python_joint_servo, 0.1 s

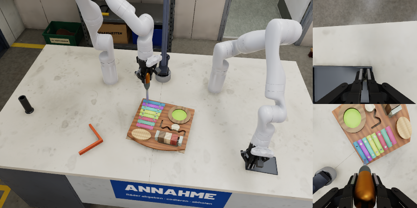R joints 3 18 -65 116 20 56 -28, 241 -67 210, 1 2 -100, 77 -64 -1, 34. L joints -26 46 -14 97 13 28 10, 586 470 33, 19 -1 -98, -7 -100 0, 8. Camera 1191 87 1103, -65 -7 -75, -11 99 0
right.servo_j([0.045, 0.323, -1.136, 2.030, 0.351, 0.985, -0.484])
right.gripper.move(0.034)
left.servo_j([-0.459, 0.802, -0.247, 1.697, 0.229, 0.485, 0.173])
left.gripper.move(0.008)

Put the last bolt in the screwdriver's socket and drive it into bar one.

right.servo_j([0.050, 0.324, -1.134, 2.030, 0.353, 0.984, -0.487])
right.gripper.move(0.000)
left.servo_j([-0.457, 0.807, -0.245, 1.698, 0.230, 0.478, 0.172])
left.gripper.move(0.009)
